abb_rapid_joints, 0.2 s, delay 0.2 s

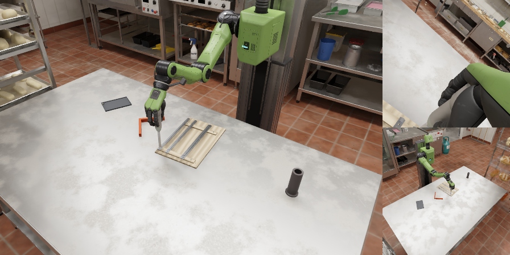R joints 56 -7 64 -81 -9, 729 -74 160, 4 -2 -100, 97 23 4, 23, tips 15 20 124, 23 57 125, 6 58 125, -11 43 56. Torso joints 613. Base. Camera 1400 640 845, -63 -50 -59, -62 78 0
MoveAbsJ [56.1,-7.1,63.7,-81.1,-9.0], vmax, fine, tool0;
g_MoveTo 23.0;
Set_thumb [15.4,19.6,124.3];
Set_index [23.3,57.3,125.0];
Set_middle [5.9,57.8,125.2];
Set_ring [-10.7,42.9,56.4];
Set_torso [613.3];
Set_base [0.0,0.0,0.0];

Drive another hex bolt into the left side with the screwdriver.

MoveAbsJ [55.4,-7.1,62.4,-79.8,-8.9], vmax, fine, tool0;
g_MoveTo 7.9;
Set_thumb [14.7,27.0,123.4];
Set_index [23.1,54.9,123.7];
Set_middle [5.8,55.0,124.2];
Set_ring [-10.1,42.6,57.0];
